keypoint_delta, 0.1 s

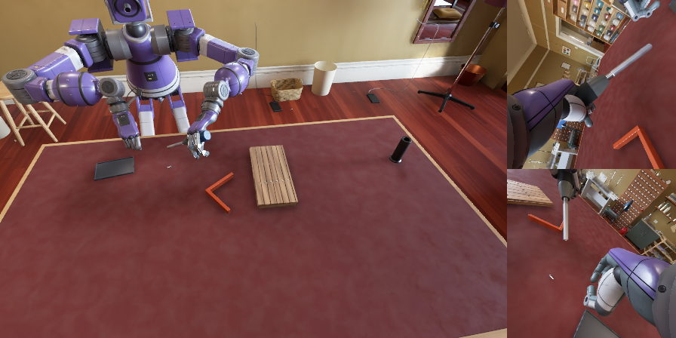R -426 668 734, 0 100 1, 43 1 -90, 2, tips 18 35 106, 18 59 108, 6 44 74, -10 40 66. L -160 614 648, 22 82 -53, 66 27 70, 0, tips 19 -68 114, 22 -74 125, 5 -42 121, -13 -61 121. Base. Camera 789, 1 73 68, 100 -2 0

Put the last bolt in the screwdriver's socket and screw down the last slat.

R501500500501499497497499505t500500500i500500500m500500500r500500500 L501499501498500500498500500t502481486i499510498m500506497 B505532480
